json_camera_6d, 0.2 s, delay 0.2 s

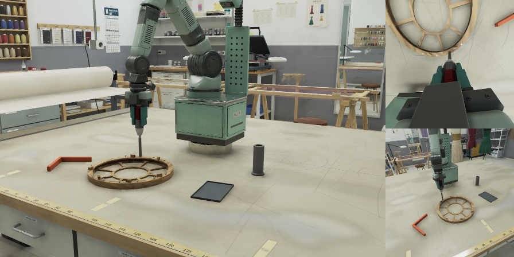R -212 -26 1518, 0 98 21, -94 -7 34, 32. Camera 465, 0 -98 -22
{"arm": {"position": [-0.212, -0.026, 1.518], "rotation": [-0.344, 0.200, -0.917, -0.939, -0.073, 0.337], "gripper": 0.032}}

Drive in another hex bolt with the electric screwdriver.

{"arm": {"position": [-0.219, -0.029, 1.516], "rotation": [-0.343, 0.224, -0.912, -0.938, -0.031, 0.346], "gripper": 0.000}}
